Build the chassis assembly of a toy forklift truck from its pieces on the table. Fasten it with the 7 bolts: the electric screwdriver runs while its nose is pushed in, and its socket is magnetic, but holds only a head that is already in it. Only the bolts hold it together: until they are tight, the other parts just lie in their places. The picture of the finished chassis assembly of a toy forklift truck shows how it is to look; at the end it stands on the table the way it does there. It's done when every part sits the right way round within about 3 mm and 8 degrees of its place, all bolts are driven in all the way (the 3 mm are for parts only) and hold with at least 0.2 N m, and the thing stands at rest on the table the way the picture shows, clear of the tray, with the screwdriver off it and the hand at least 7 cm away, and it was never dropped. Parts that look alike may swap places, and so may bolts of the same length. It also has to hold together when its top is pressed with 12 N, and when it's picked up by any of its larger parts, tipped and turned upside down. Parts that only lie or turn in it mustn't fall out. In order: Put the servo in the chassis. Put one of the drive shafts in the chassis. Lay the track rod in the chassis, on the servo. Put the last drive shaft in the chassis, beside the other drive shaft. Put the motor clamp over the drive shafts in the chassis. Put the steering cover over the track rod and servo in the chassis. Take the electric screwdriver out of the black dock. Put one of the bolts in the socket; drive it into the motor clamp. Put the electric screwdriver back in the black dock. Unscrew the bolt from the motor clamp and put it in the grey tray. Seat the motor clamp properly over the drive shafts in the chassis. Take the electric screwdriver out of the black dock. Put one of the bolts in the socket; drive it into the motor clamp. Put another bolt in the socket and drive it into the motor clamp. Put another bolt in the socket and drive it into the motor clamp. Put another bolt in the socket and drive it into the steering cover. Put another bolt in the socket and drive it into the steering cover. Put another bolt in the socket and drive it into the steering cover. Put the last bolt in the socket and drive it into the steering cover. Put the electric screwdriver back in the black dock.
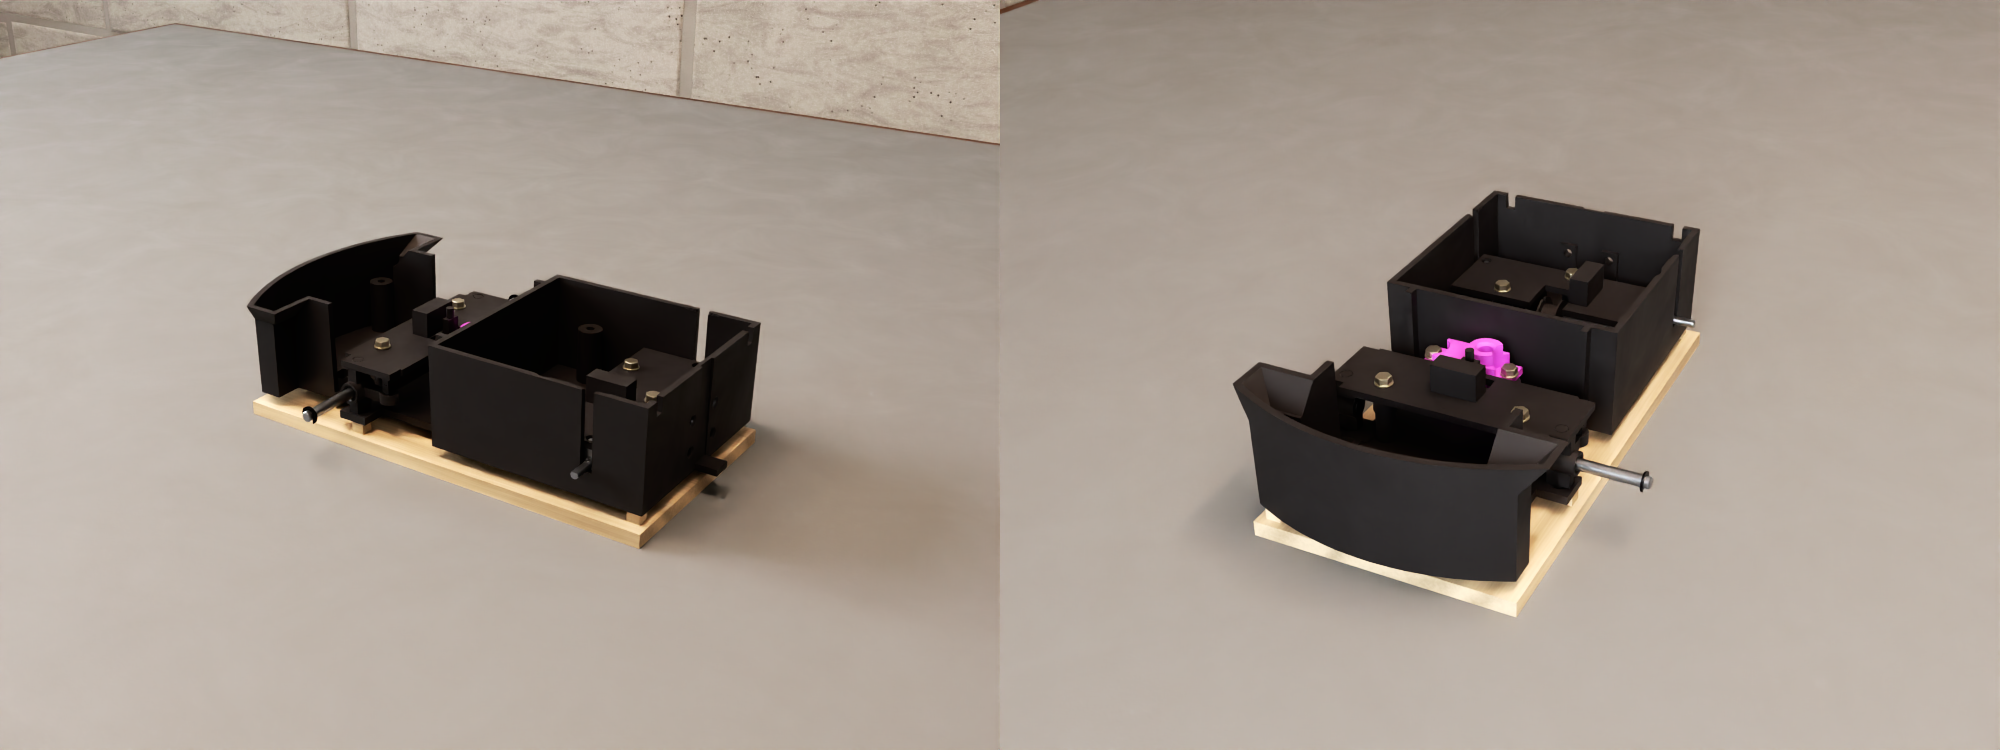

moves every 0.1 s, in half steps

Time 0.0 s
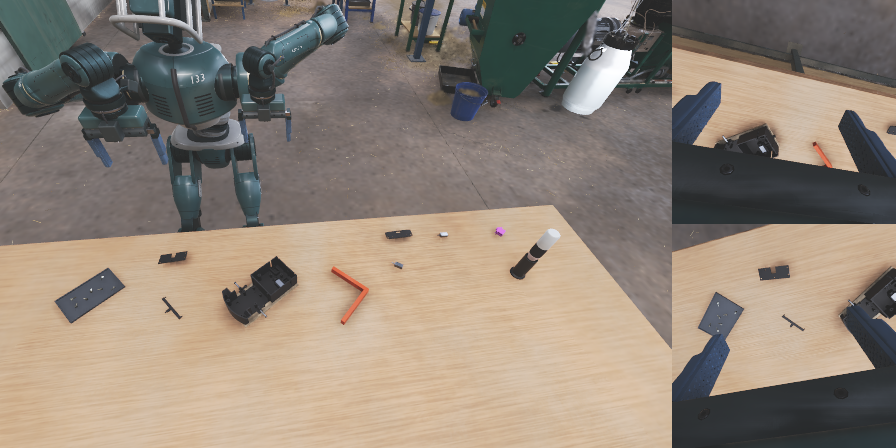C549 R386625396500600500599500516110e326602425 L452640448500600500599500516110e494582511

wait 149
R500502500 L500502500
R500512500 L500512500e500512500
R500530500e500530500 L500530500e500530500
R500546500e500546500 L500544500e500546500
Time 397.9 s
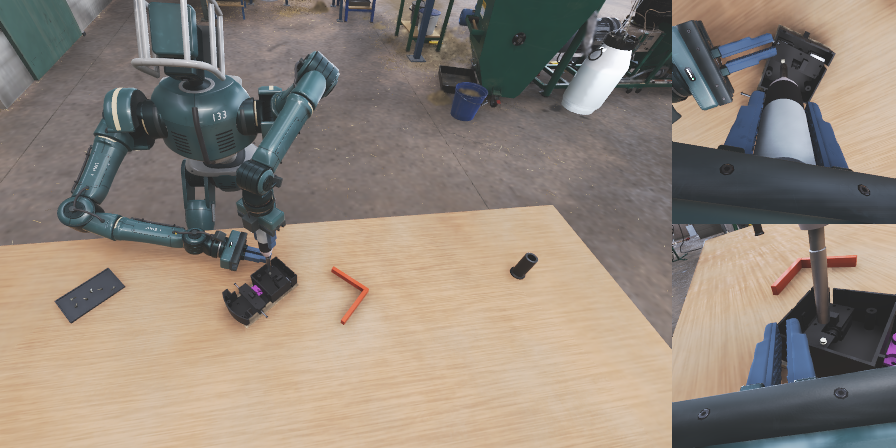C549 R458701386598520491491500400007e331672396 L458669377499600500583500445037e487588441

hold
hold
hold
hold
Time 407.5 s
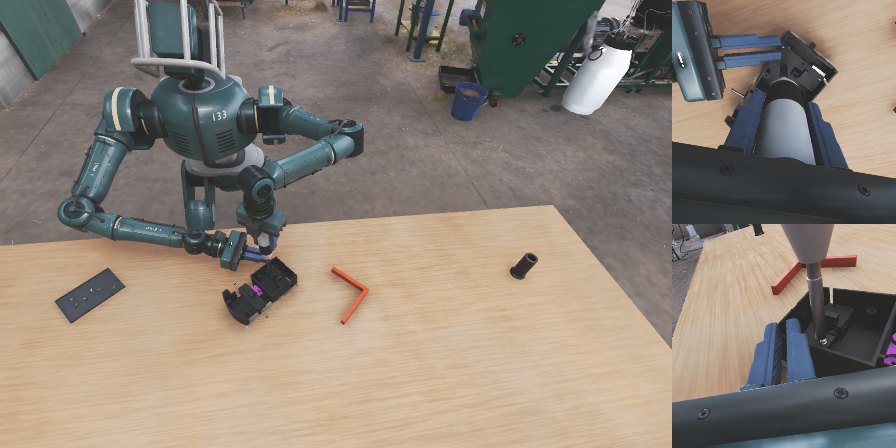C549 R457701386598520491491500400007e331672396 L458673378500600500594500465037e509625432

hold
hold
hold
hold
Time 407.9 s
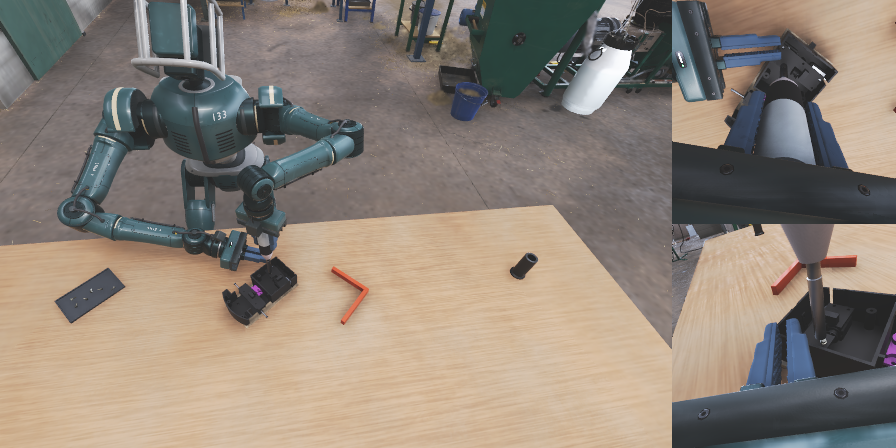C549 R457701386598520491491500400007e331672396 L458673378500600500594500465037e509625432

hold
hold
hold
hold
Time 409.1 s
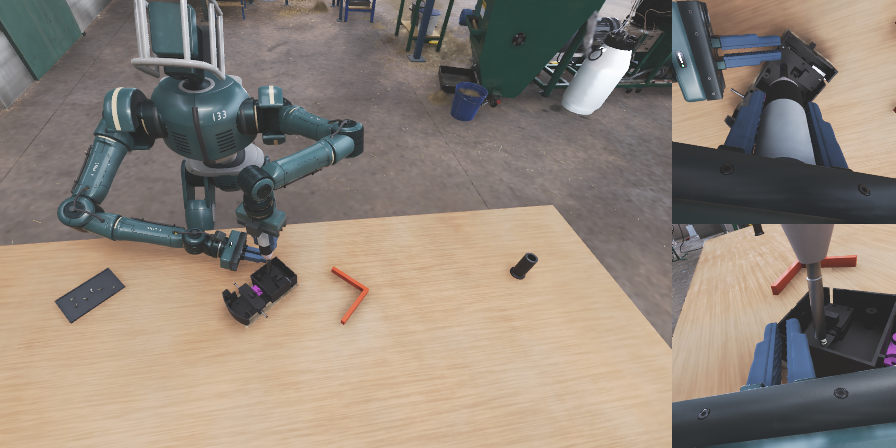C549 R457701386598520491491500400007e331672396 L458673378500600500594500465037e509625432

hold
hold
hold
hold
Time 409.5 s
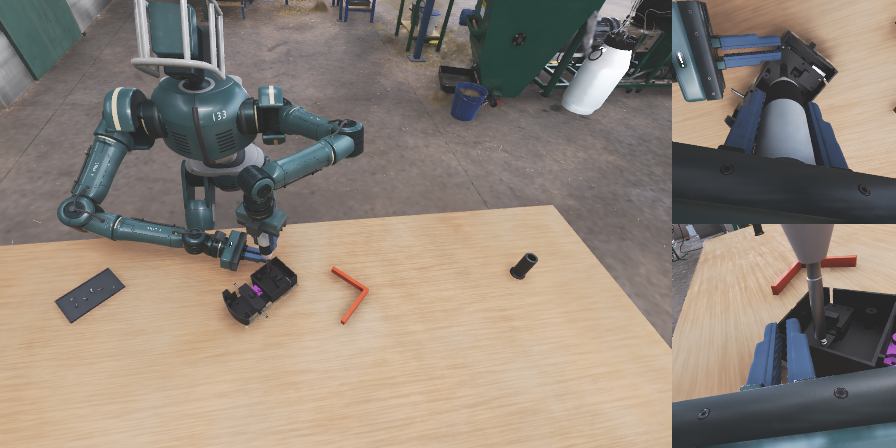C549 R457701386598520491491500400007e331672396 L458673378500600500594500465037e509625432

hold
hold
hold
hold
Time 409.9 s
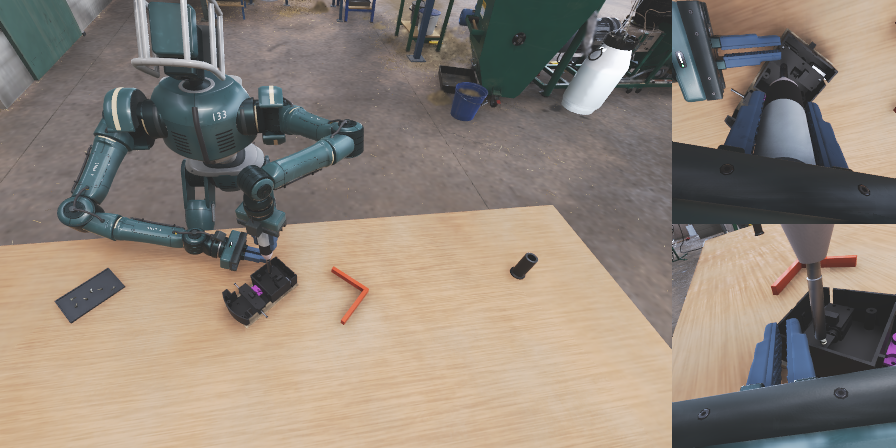C549 R457701386598520491491500400007e331672396 L458673378500600500594500465037e509625432

hold
hold
hold
hold
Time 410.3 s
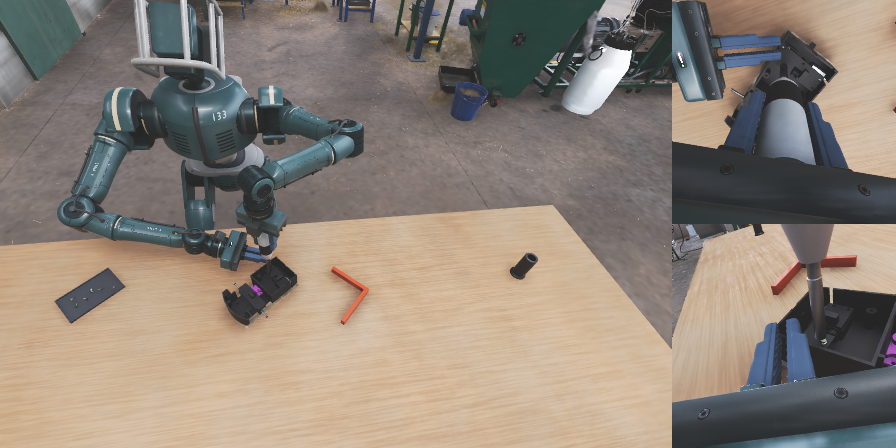C549 R457701386598520491491500400007e331672396 L458673378500600500594500465037e509625432

hold
hold
hold
hold
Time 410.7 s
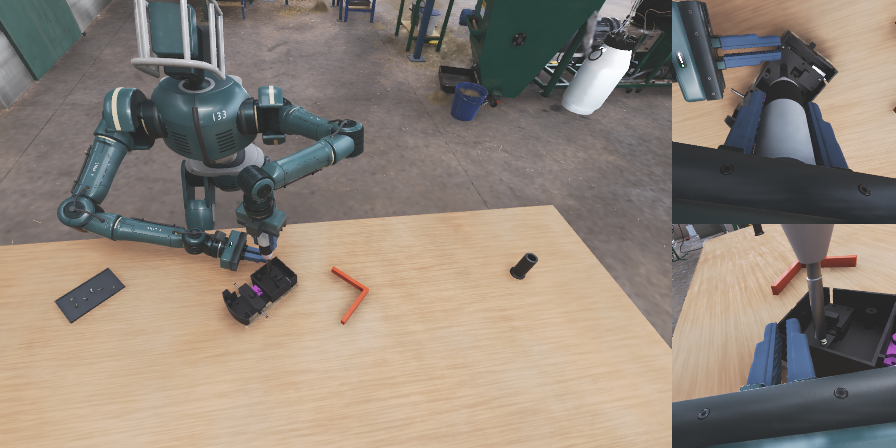C549 R457701386598520491491500400007e331672396 L458673378500600500594500465037e509625432

hold
hold
hold
hold
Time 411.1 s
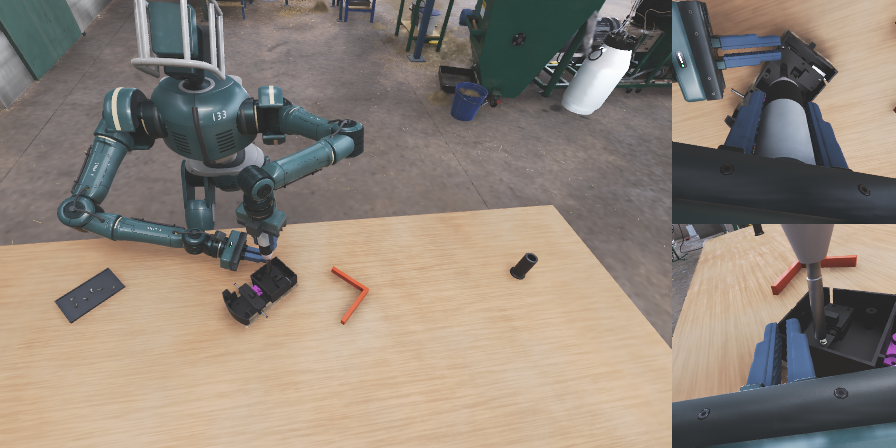C549 R457701386598520491491500400007e331672396 L458673378500600500594500465037e509625432

hold
hold
hold
hold
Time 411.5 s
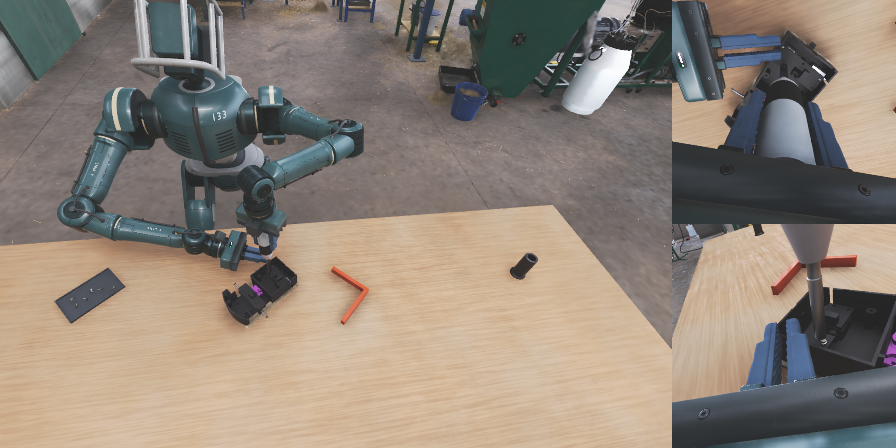C549 R457701386598520491491500400007e331672396 L458673378500600500594500465037e509625432

hold
hold
hold
hold
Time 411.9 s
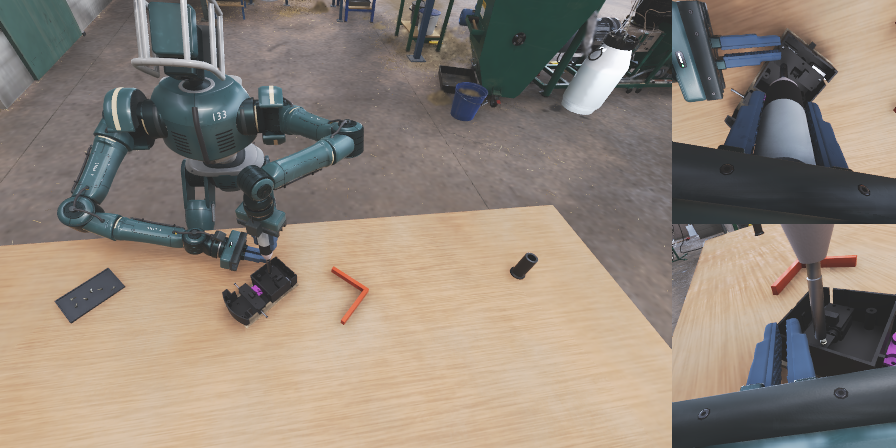C549 R457701386598520491491500400007e331672396 L458673378500600500594500465037e509625432

hold
hold
hold
hold
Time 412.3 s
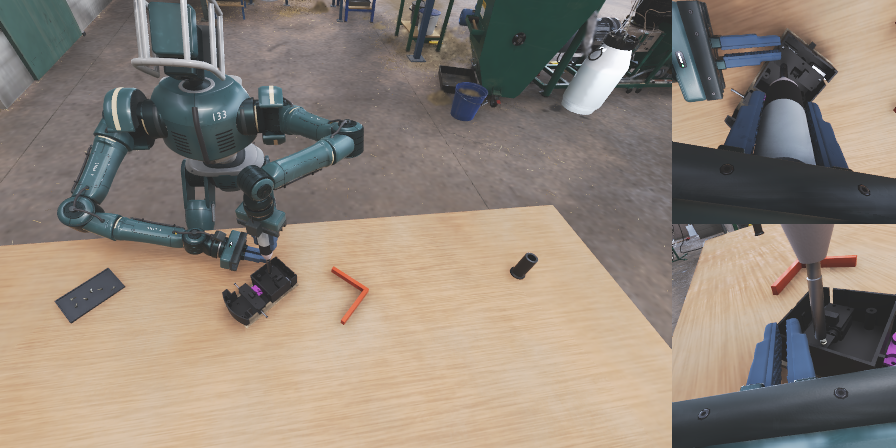C549 R457701386598520491491500400007e331672396 L458673378500600500594500465037e509625432

hold
hold
hold
hold
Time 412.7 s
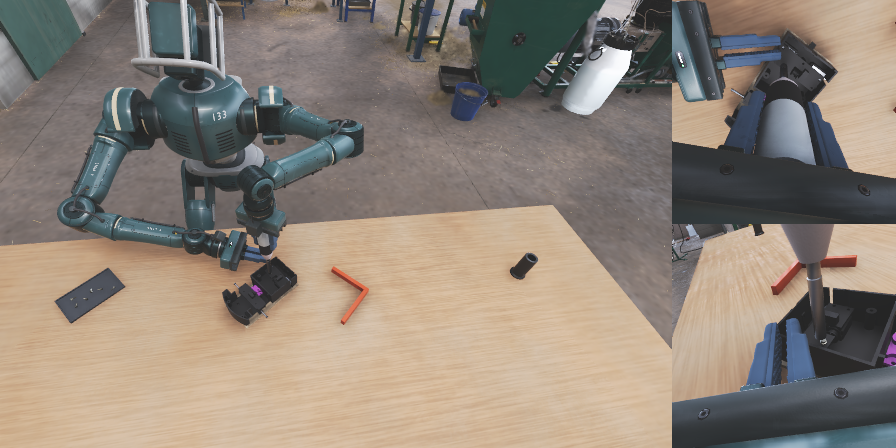C549 R457701386598520491491500400007e331672396 L458673378500600500594500465037e509625432

hold
hold
hold
hold
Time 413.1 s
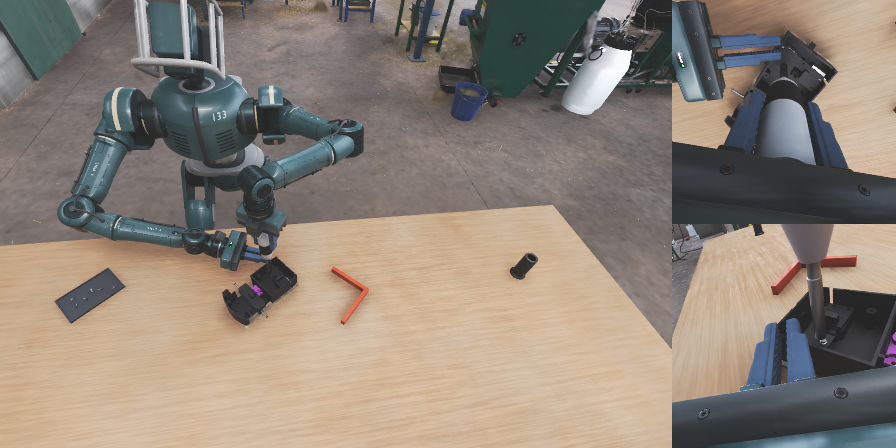C549 R457701386598520491491500400007e331672396 L458673378500600500594500465037e509625432

hold
hold
hold
hold
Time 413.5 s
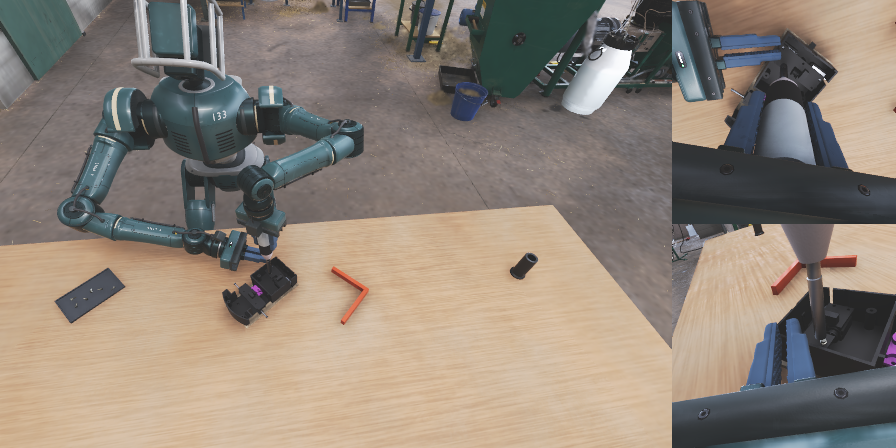C549 R457701386598520491491500400007e331672396 L458673378500600500594500465037e509625432

hold
hold
hold
hold
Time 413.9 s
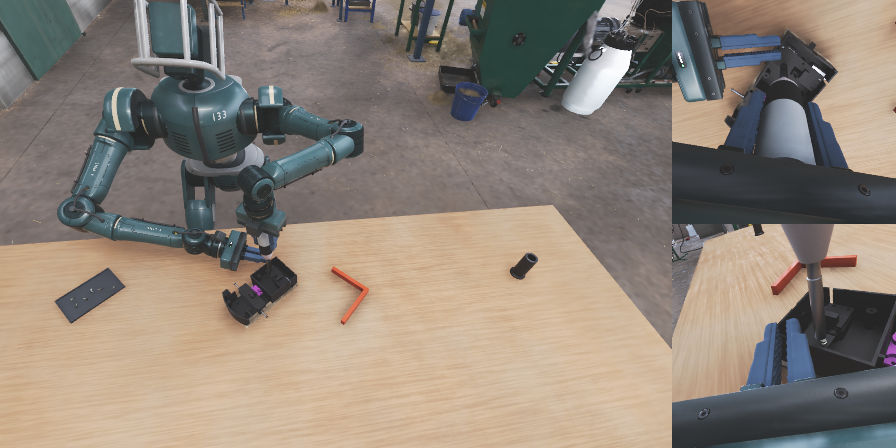C549 R457701386598520491491500400007e331672396 L458673378500600500594500465037e509625432

hold
hold
hold
hold
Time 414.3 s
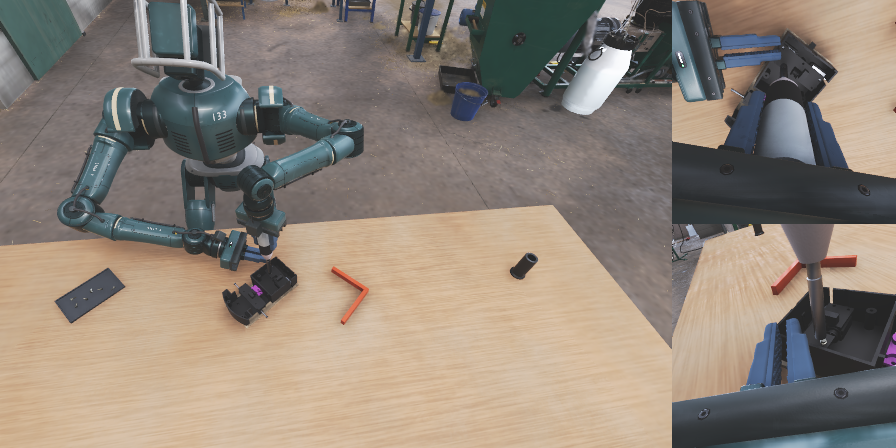C549 R457701386598520491491500400007e331672396 L458673378500600500594500465037e509625432

hold
hold
hold
hold
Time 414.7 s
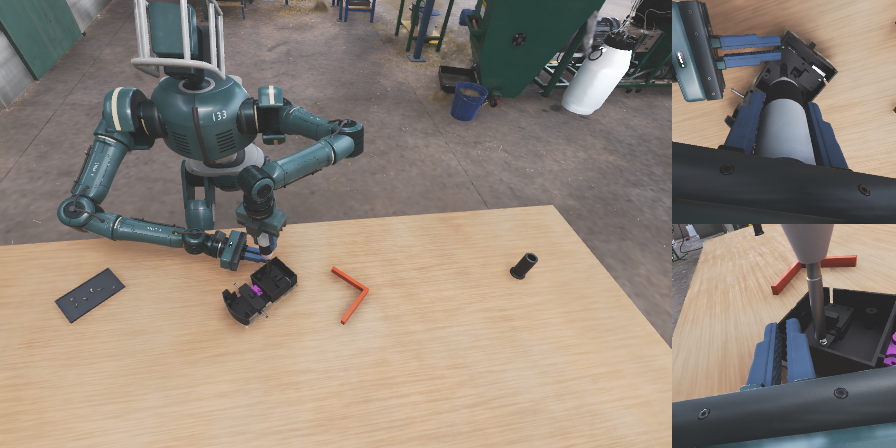C549 R457701386598520491491500400007e331672396 L458673378500600500594500465037e509625432

hold
hold
hold
hold
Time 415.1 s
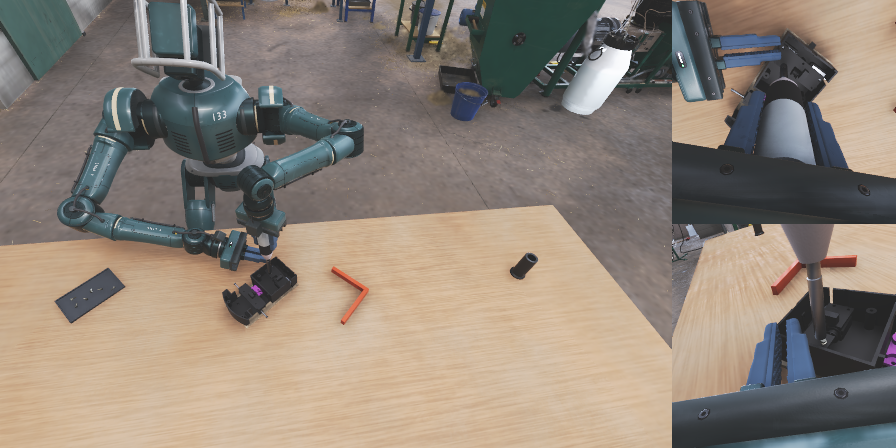C549 R457701386598520491491500400007e331672396 L458673378500600500594500465037e509625432

hold
hold
hold
hold
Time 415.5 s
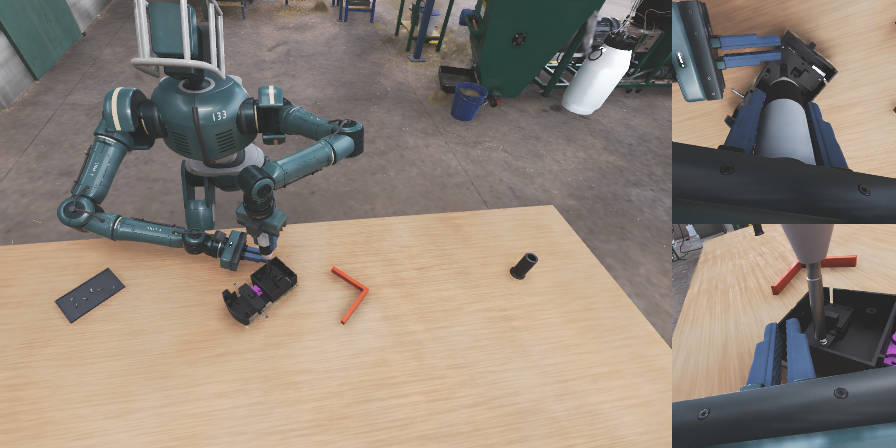C549 R457701386598520491491500400007e331672396 L458673378500600500594500465037e509625432

hold
hold
hold
L499500498
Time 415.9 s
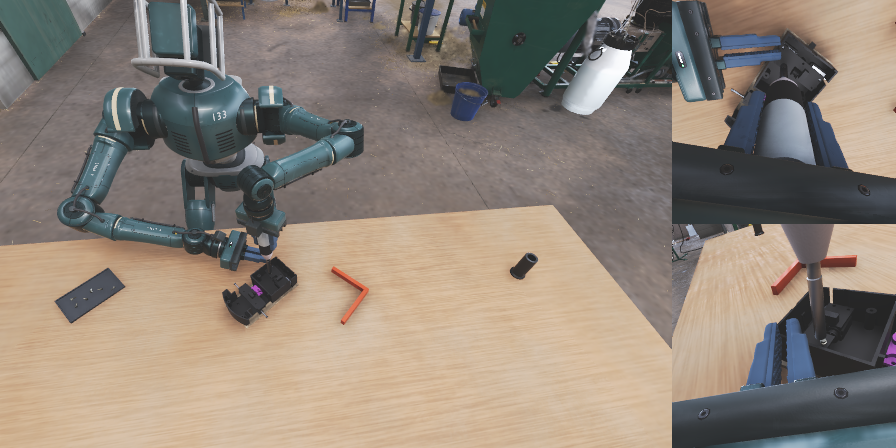C549 R457701386598520491491500400007e331672396 L458673378500600500594500465037e509625432

L499502498
L498504496
hold
hold
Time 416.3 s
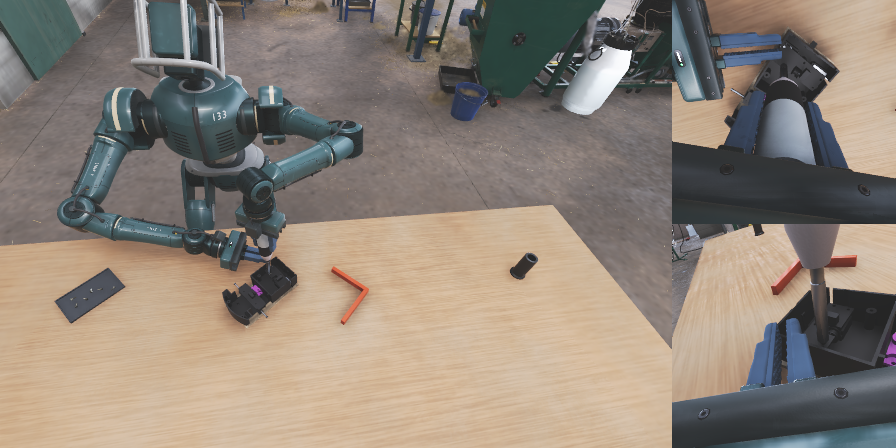C549 R457701386598520491491500400007e331672396 L457674377500600500594500465037e509625432

hold
hold
hold
hold
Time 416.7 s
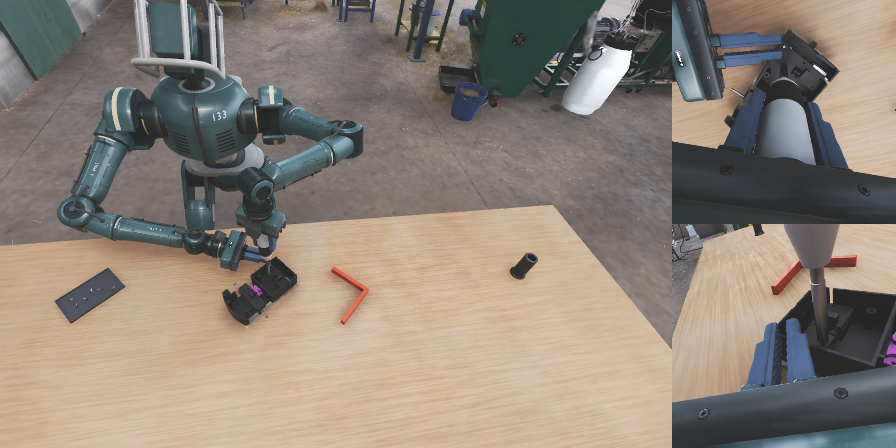C549 R457701386598520491491500400007e331672396 L457674377500600500594500465037e509625432

hold
L503496501
hold
hold
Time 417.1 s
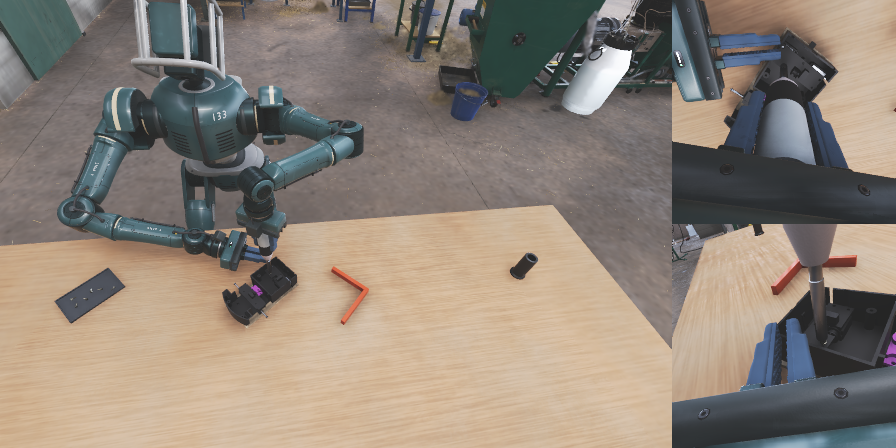C549 R457701386598520491491500400007e331672396 L458674377500600500594500465037e509625432

hold
hold
hold
hold
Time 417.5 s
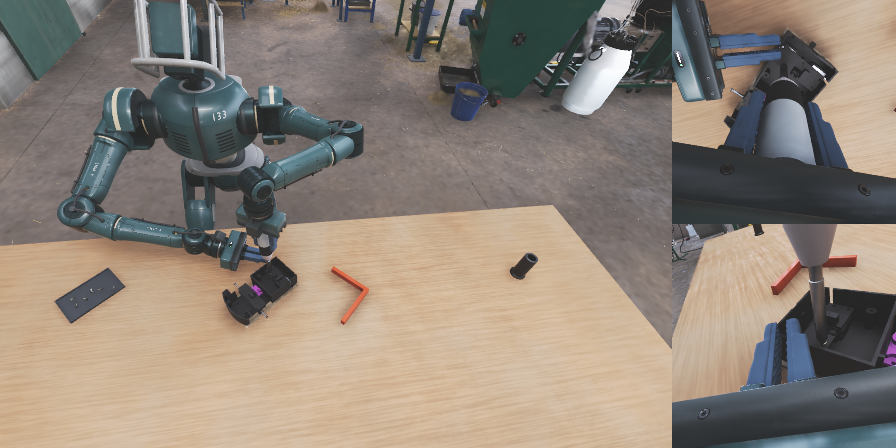C549 R457701386598520491491500400007e331672396 L458674377500600500594500465037e509625432

L499500498
L499502498
L502504499
L502504499500498500500
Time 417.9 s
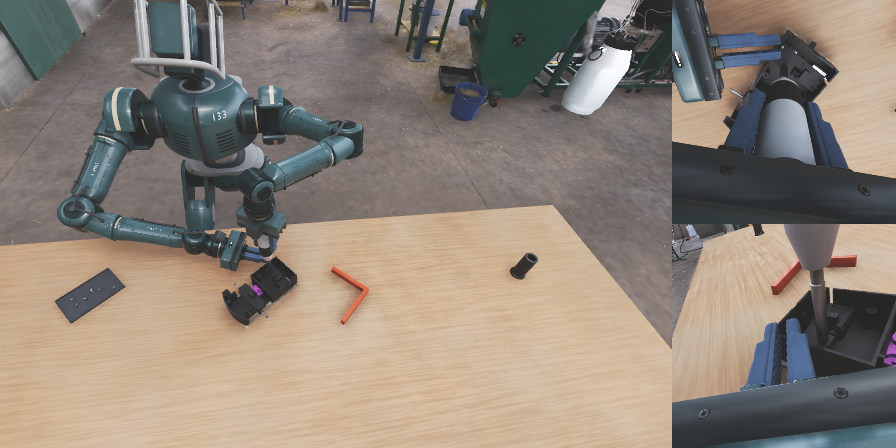C549 R457701386598520491491500400007e331672396 L458674377500600500594500465037e509625432

L500500500500482500500e498492501
L500500500502460499500
L500498500501440497500
L499498498501424497500
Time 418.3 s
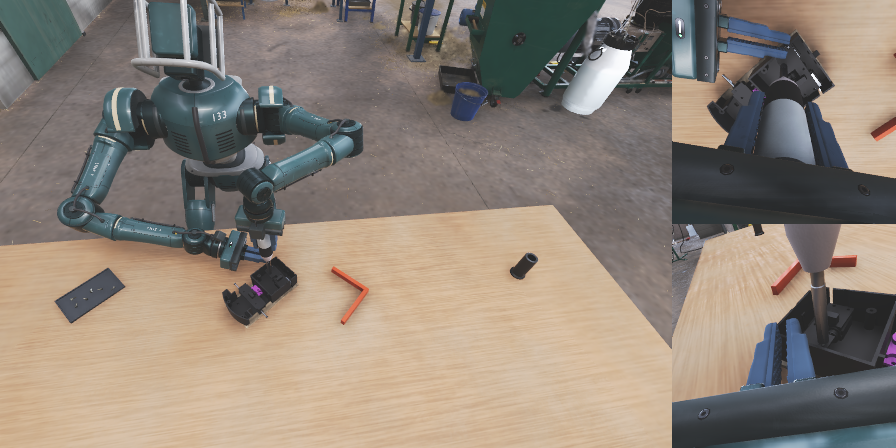C549 R457701386598520491491500400007e331672396 L457675377500600500600500499037e509624432

L500500500500414500500
L502500499500410500500e497488504
L500500500500408500500
L499500498501408497500
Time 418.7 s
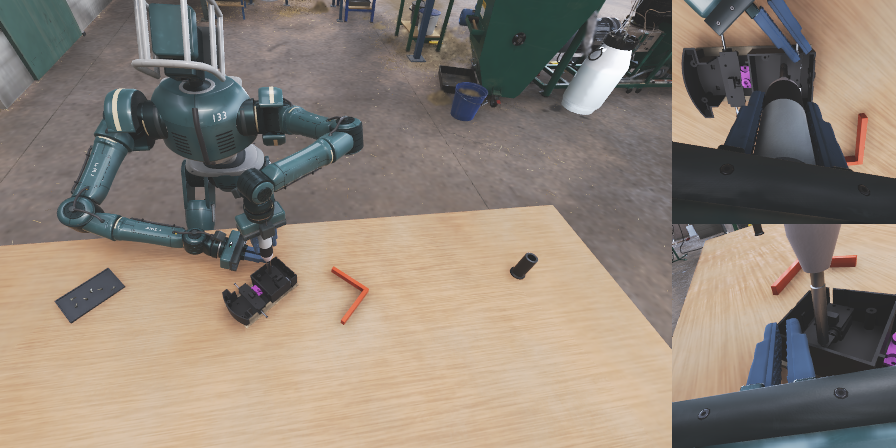C549 R457701386598520491491500400007e331672395 L457675377500600500579500562037e508623432

L499500498501418497500
L501500497500428500500e498488501
L501500497500418500500
L501500497499404498500
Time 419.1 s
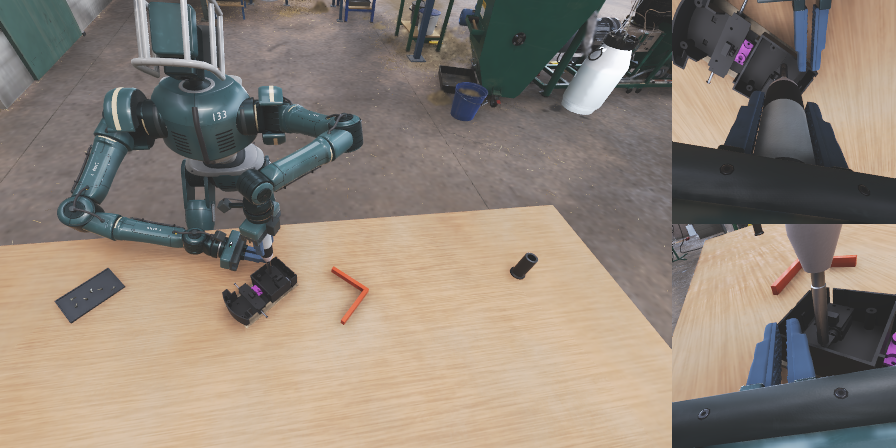C549 R457701386598520491491500400007e331672396 L457675376500600501528499596037e507621432

L501500497499396498500
L501500497499394498500e498486505
L501500497499394498500
L501500497499394498500
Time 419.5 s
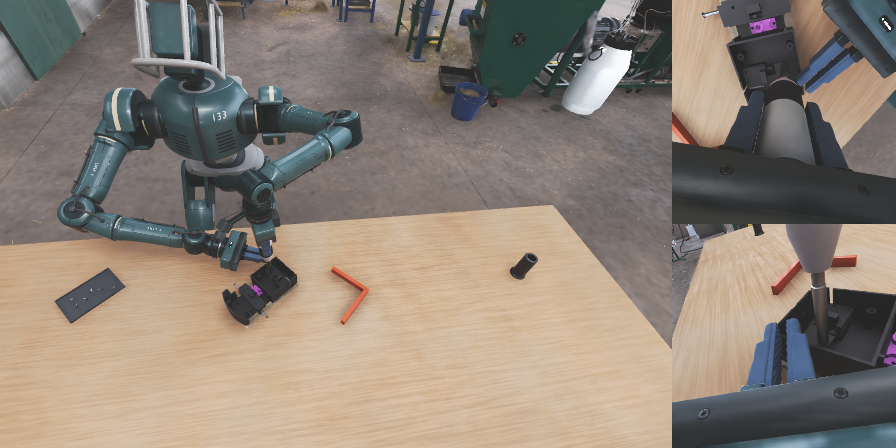C549 R457701386598520491491500400007e331672396 L457675376500600501452499588037e507618433

L503500496497392499500e498484505
L504500498497392499500
L501502497499394498500
L501502497499394498500e494482505
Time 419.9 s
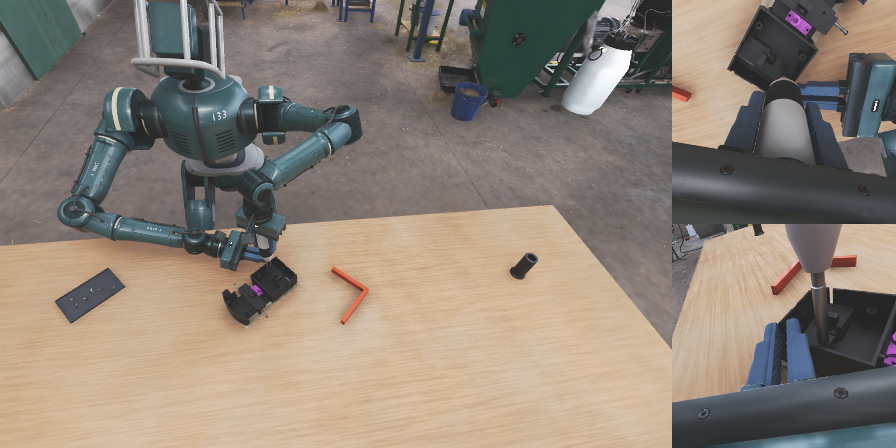C549 R457701386598520491491500400007e331672396 L458675376500600501404499527037e506615433

L502500499499394498500
L502500499497394499500
L502500499499394498500
L504500498499394498500e493478504
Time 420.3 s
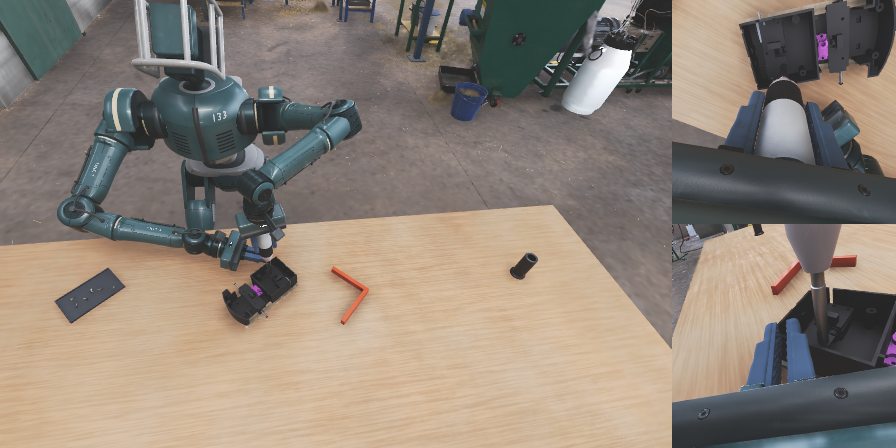C549 R457701386598520491491500400007e331672395 L458675377500600501413500450037e505612434

L504500500499392498500
L503500501499394498500
L502500499499396498500
L502500499499398498500e487476505
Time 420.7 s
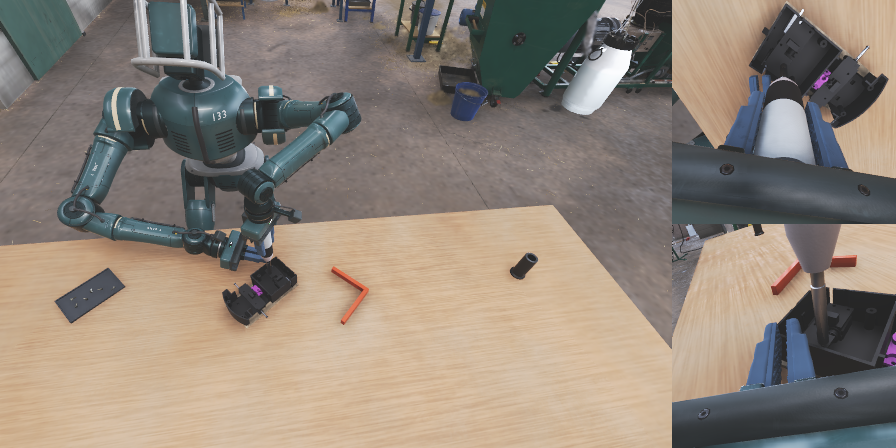C549 R457701386598520491491500400007e331672396 L458675377499600500474500403037e504608435

L502500499499412498500
L502500499499430498500
L502500499499460498500
hold
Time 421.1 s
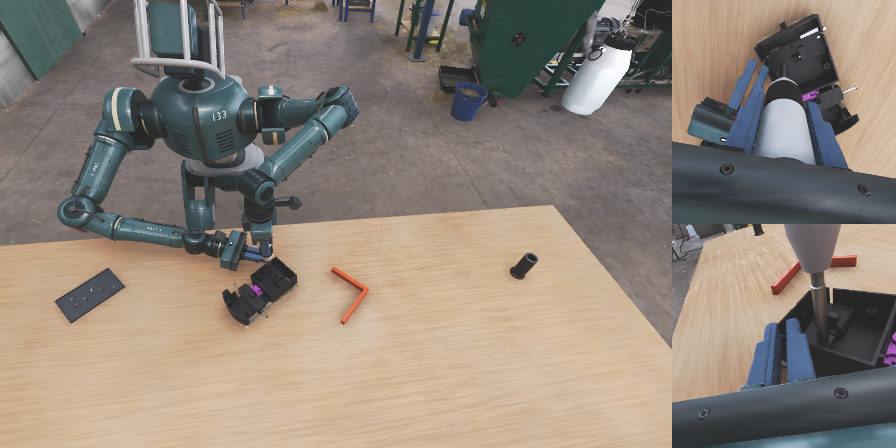C549 R457701386598520491491500400007e331672396 L458675377499600500516500401037e502605436

hold
hold
hold
hold
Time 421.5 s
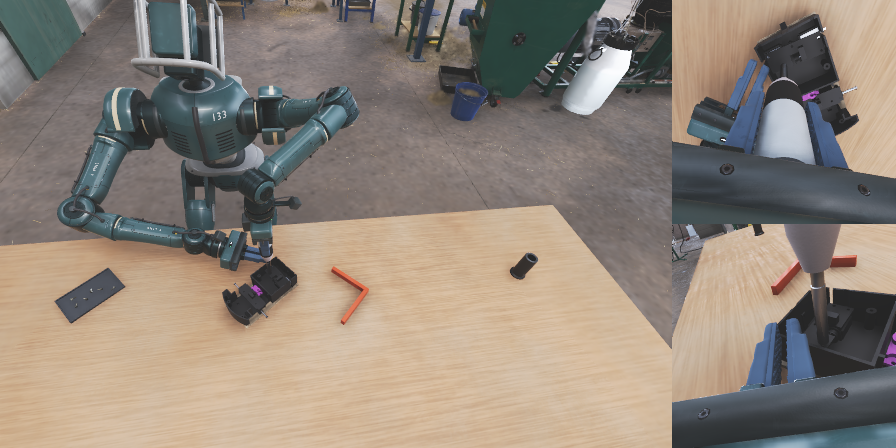C549 R457701386598520491491500400007e331672396 L458675377499600500516500401037e502605436

hold
hold
hold
hold
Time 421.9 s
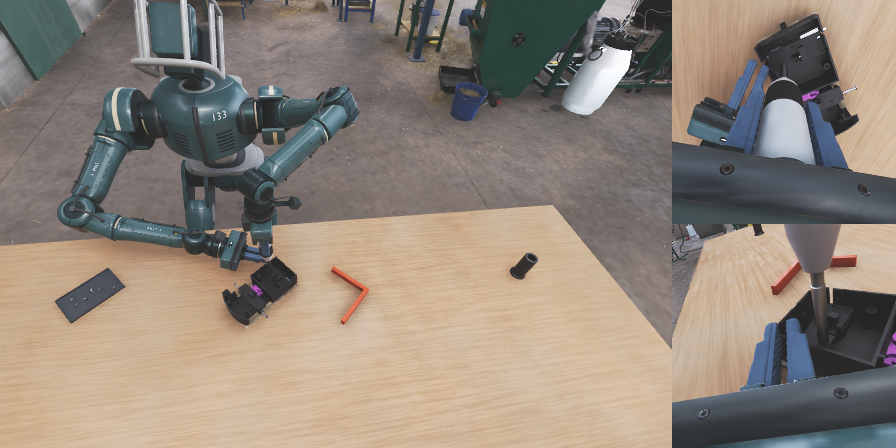C549 R457701386598520491491500400007e331672396 L458675377499600500516500401037e502605436

hold
hold
hold
hold
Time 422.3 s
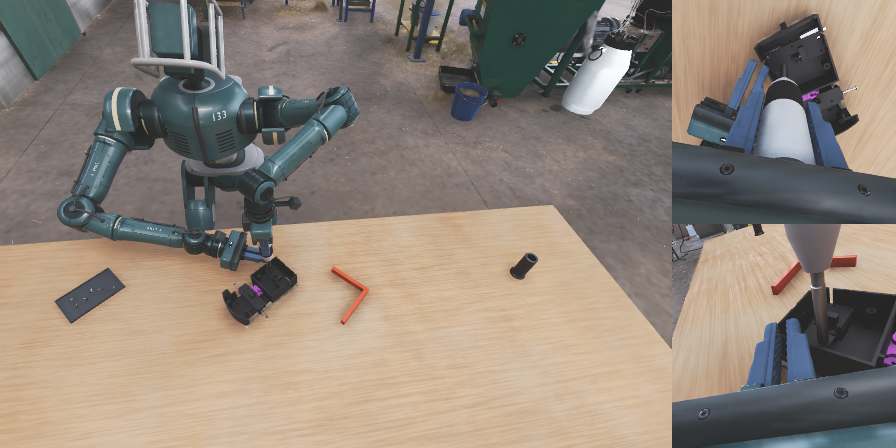C549 R457701386598520491491500400007e331672396 L458675377499600500516500401037e502605436

hold
hold
hold
hold
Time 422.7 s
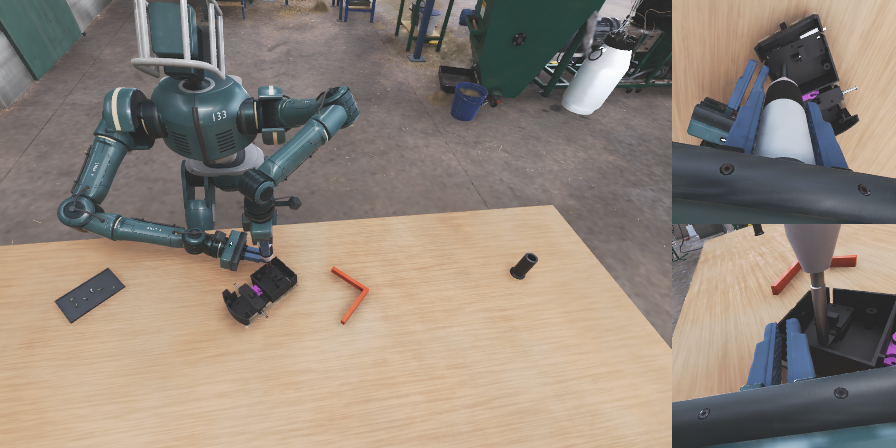C549 R457701386598520491491500400007e331672396 L458675377499600500516500401037e502605436

hold
hold
hold
hold
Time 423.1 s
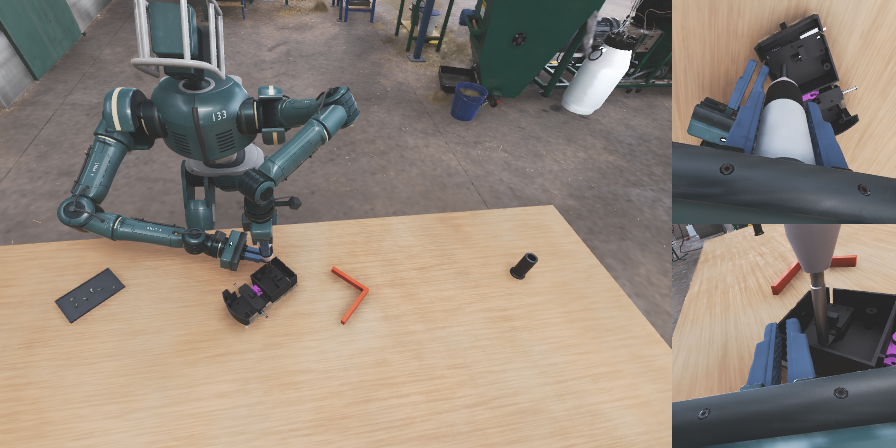C549 R457701386598520491491500400007e331672396 L458675377499600500516500401037e502605436

hold
hold
hold
hold
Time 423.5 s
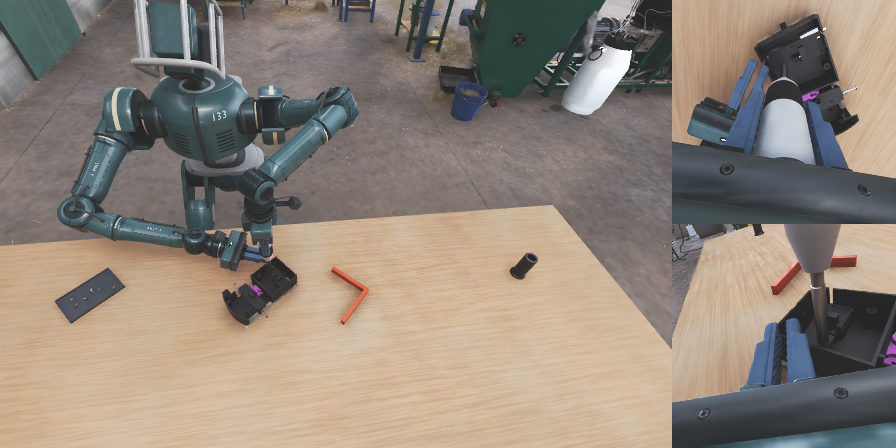C549 R457701386598520491491500400007e331672396 L458675377499600500516500401037e502605436

hold
hold
hold
hold
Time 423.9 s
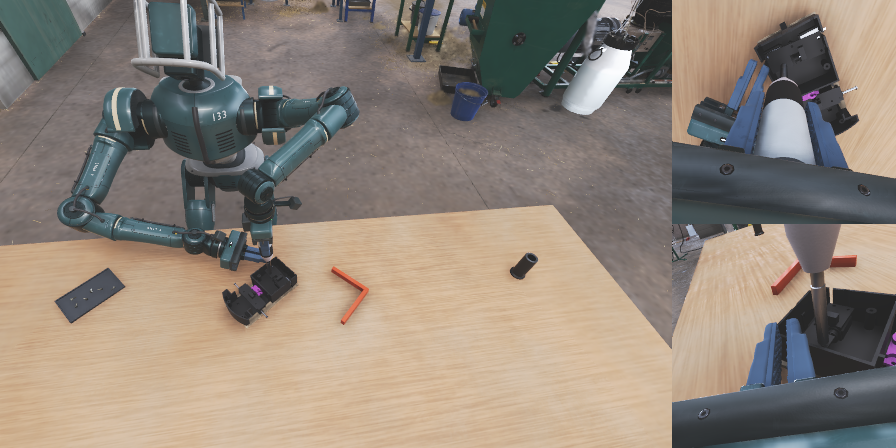C549 R457701386598520491491500400007e331672396 L458675377499600500516500401037e502605436

hold
hold
hold
hold
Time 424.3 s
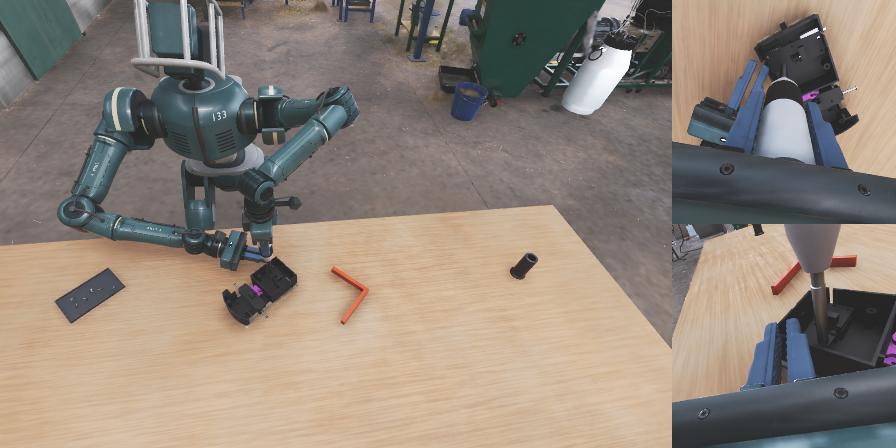C549 R457701386598520491491500400007e331672396 L458675377499600500516500401037e502605436

hold
hold
hold
hold
